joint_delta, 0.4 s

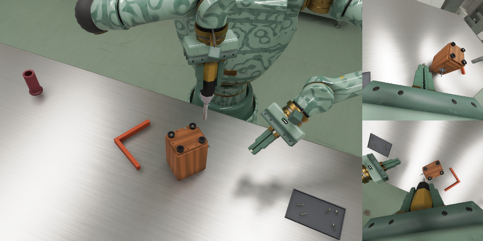R joints 112 22 -73 104 147 -132 110, 454 -52 329, 12 4 -99, 38 -92 1, 33. L joints 94 54 -101 123 59 -35 -121, 509 85 156, 46 -64 -61, -69 -69 21, 2. Torso joints 259. Base. Camera 1066 -32 933, -62 -9 -78, -14 99 0

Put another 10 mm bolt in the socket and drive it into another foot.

R505449489475479522510467 L262461635578107472638498 B500500500
